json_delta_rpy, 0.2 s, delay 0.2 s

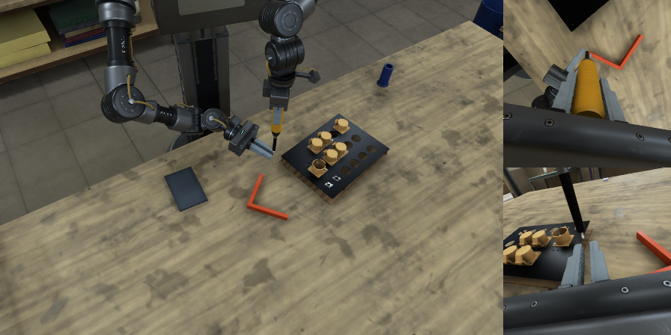R 543 62 104, 74 65 -18, 66 -75 0, 10. L 553 70 282, 0 0 -100, 90 -43 0, 30. Base. Camera 1242 -256 1047, -56 21 -80, 31 95 3

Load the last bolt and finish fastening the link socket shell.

{"right": {"position": {"x": -5.2, "y": -28.3, "z": 9.4}, "rotation": {"roll": -2.3, "pitch": 3.7, "yaw": -1.1}, "grip": 0.34}, "left": {"position": {"x": 18.1, "y": 33.6, "z": -4.2}, "grip": 0.00}}
